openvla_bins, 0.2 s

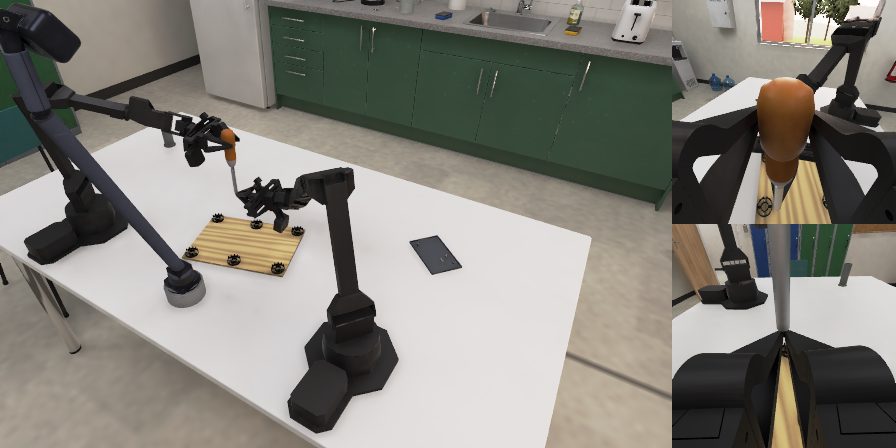R -285 -84 1299, -87 -7 48, 43 -58 70, 2. L -281 -220 1193, 93 32 -15, -33 58 -75, 36. Camera 1633, 0 -79 -62

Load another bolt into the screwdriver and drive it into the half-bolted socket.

128 128 128 128 128 128 64 128 128 128 128 127 128 125
